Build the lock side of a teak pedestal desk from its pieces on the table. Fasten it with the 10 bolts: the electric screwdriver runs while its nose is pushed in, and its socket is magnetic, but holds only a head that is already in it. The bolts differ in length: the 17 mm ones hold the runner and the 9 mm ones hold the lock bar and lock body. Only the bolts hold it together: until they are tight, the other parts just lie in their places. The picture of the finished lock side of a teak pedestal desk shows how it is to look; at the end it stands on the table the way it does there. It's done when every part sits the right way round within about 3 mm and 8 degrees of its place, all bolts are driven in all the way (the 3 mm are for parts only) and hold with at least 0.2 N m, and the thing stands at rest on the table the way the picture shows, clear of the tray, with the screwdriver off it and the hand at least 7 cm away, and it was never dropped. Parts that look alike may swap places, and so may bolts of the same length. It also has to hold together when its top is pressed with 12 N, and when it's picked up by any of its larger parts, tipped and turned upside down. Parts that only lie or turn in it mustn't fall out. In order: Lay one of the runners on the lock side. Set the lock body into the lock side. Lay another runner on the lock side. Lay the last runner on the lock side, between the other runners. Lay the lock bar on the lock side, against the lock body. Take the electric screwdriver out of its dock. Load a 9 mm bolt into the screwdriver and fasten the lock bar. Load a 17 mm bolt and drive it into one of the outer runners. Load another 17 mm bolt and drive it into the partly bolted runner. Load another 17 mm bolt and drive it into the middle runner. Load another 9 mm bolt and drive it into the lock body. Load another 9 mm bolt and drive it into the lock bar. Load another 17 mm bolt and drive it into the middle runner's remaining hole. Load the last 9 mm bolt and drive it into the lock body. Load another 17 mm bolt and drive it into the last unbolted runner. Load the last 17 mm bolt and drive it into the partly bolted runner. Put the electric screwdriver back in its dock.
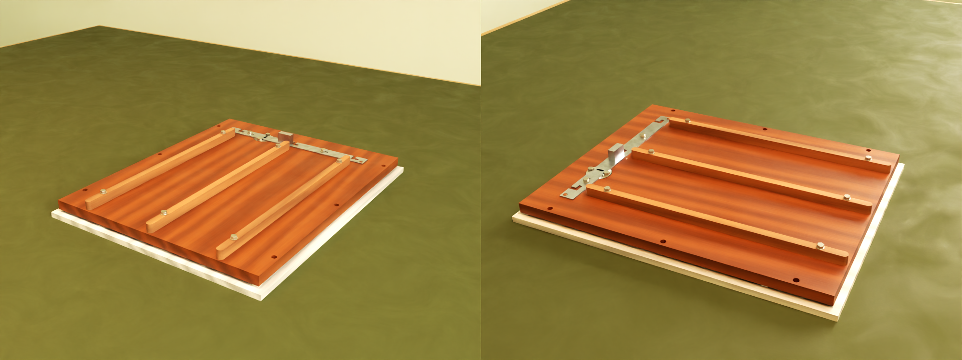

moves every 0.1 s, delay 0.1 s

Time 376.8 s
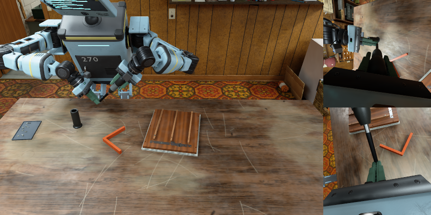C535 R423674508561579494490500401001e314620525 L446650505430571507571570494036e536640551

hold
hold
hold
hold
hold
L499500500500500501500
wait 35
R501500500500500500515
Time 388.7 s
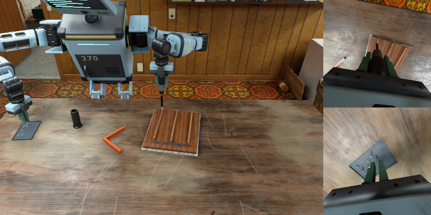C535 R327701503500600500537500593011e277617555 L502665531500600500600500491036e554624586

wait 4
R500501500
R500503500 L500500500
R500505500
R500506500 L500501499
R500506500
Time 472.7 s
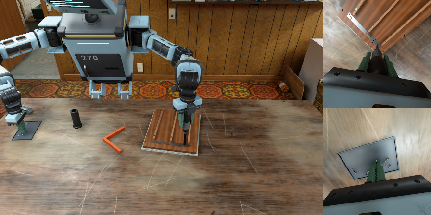C535 R325709493500600500501500400002e281628550 L528674464500600500591500541036e527629540

hold
L500507499
hold
L500508500
L500508500500500500500
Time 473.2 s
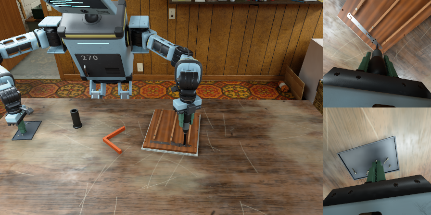C535 R325709493500600500501500400002e281628550 L528674464500600500591500541036e527629540

hold
hold
hold
hold
hold
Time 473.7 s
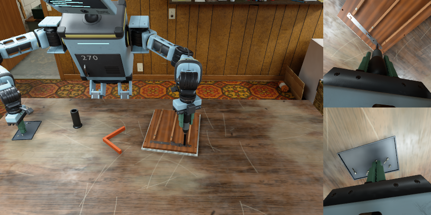C535 R325709493500600500501500400002e281628550 L528675464500600500591500541036e527629540

L500508500
hold
hold
hold
L500508499
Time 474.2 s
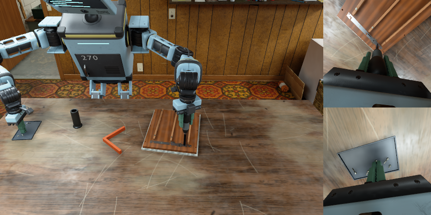C535 R325709493500600500501500400002e281628550 L528675464500600499591500541036e527629540

hold
L500508500
hold
hold
hold
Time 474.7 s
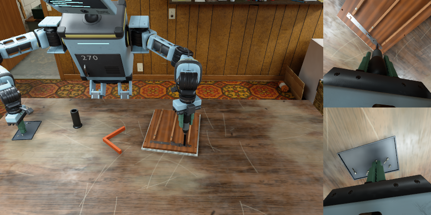C535 R325709493500600500501500400002e281628550 L528675464500600500591500541036e527629540

L500508499
hold
L500508500
hold
hold
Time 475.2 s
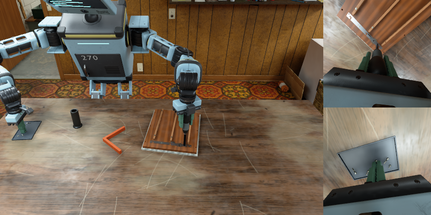C535 R325709493500600500501500400002e281628550 L528675464500600500591500542036e527630540

L500509499
hold
L500508500
hold
hold
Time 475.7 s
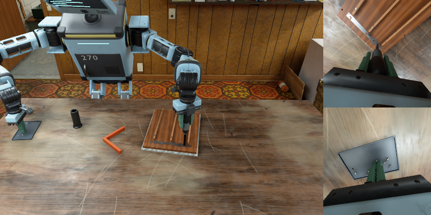C535 R325709493500600500501500400002e281628550 L528675464500600499591500541036e527630540

hold
hold
L500509499
hold
hold
L501508500
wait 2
